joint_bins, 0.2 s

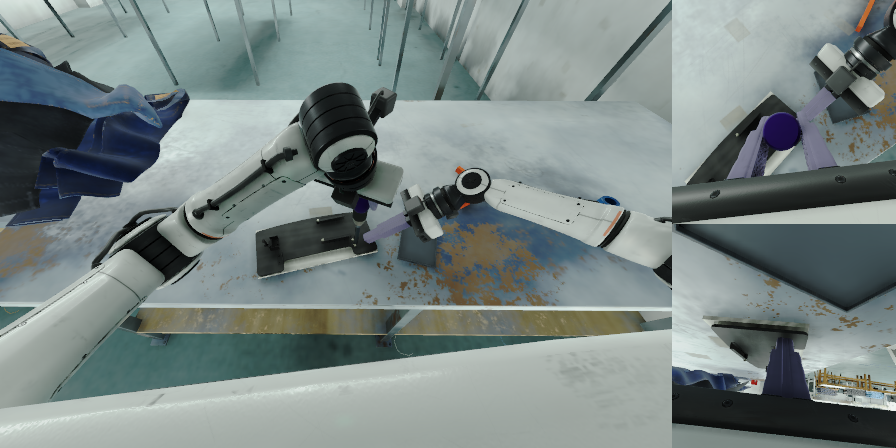R joints 53 55 -75 92 119 -52 103, 449 -128 32, 0 77 -64, -100 0 0, 0. L joints 60 0 -60 107 39 -106 48, 446 -97 184, 42 -26 -87, -53 -85 0, 37. Torso joints 328. Base. Head -6 54. Camera 143 -8 527, 59 -6 -81, -10 -99 0

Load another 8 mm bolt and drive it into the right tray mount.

128 128 128 128 128 128 128 0 136 129 126 128 136 128 133 2 129 128 128 128 128 128
